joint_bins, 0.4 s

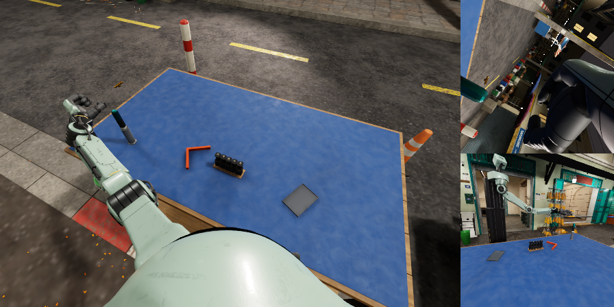R joints -41 51 47 -57 -25 -28, 847 496 331, 95 -29 -14, 30 96 0, 16, tips 22 32 129, 23 81 130, 7 52 89, -13 49 80. Torso joints 648. Base. Camera 104 -7 861, 61 -6 -79, -10 -100 0

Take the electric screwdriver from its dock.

128 128 130 132 127 124 34 128 128 128 128 128 128 128 128 128 128 128 128 99 128 128 128
